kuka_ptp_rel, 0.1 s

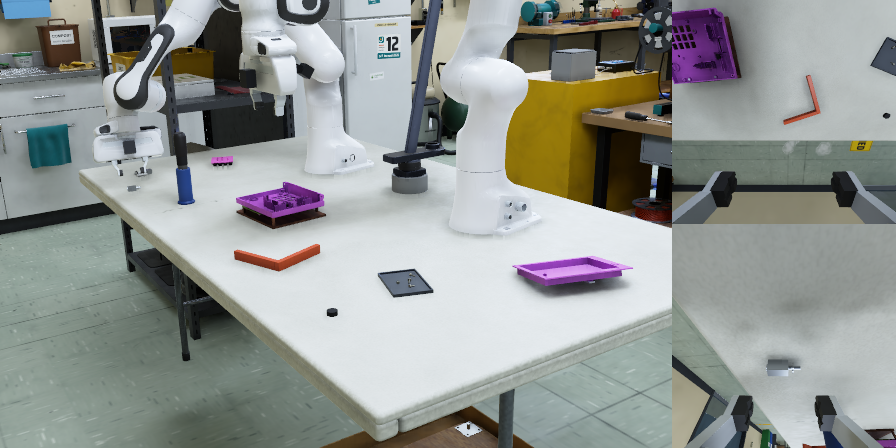R joints -19 35 1 112 28 40 -125, 632 -518 57, 4 32 -95, -99 13 0, 52. L joints 10 -10 7 132 2 58 16, 521 219 317, 0 0 -100, 0 100 0, 80. Camera 1185 1633 555, -48 -82 -31, -86 51 -4

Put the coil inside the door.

R: PTP_REL {A1 0.10, A2 0.87, A3 0.29, A4 -0.22, A5 0.21, A6 -0.73, A7 -0.05}
